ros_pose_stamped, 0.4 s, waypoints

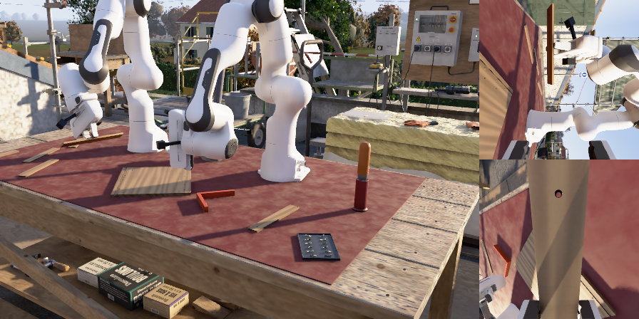R 500 -176 930, 12 54 -83, -17 -81 -56, 33. L 406 90 948, 0 -100 0, 0 0 100, 55. Camera 1625 1195 1341, -80 -52 -28, -55 84 1
right_pose: {position: {x: 0.4995, y: -0.1755, z: 0.9303}, orientation: {x: -0.952, y: 0.098, z: -0.031, w: 0.289}}
right_gripper: {position: 0.0334}
left_pose: {position: {x: 0.4065, y: 0.0902, z: 0.9485}, orientation: {x: 0.708, y: 0.000, z: 0.003, w: 0.706}}
left_gripper: {position: 0.0550}

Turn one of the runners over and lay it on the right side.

right_pose: {position: {x: 0.4654, y: -0.0746, z: 0.9312}, orientation: {x: -0.855, y: 0.046, z: -0.026, w: 0.516}}
right_gripper: {position: 0.0000}
left_pose: {position: {x: 0.4065, y: 0.0904, z: 0.9486}, orientation: {x: 0.708, y: 0.000, z: 0.003, w: 0.706}}
